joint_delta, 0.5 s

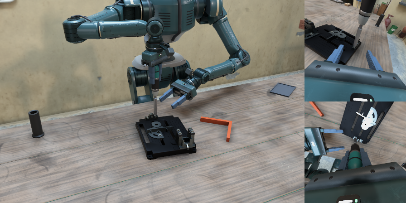R joints 83 57 -82 124 -92 93 36, 374 -213 205, 0 0 -100, 50 -87 0, 30. L joints 32 22 -75 104 -140 21 -4, 359 -146 83, 24 -91 -35, -97 -26 0, 70. Torso joints 398. Base. Camera 1364 -634 655, -82 34 -45, 38 92 0

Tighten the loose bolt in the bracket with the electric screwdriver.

R494500497499493495499470 B500500500
